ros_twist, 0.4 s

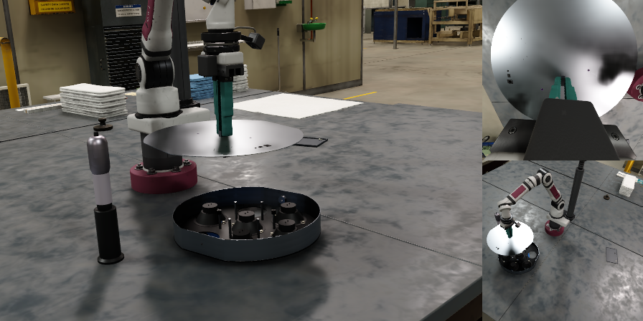R 403 -119 221, -1 -2 -100, -99 12 1, 7. Camera 1169 -741 435, -73 63 -27, 66 75 -5

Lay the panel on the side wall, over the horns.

twist: {linear: {x: -0.002, y: 0.091, z: -0.209}, angular: {x: 0.02, y: -0.01, z: 0.56}}
gripper: {position: 0.000}
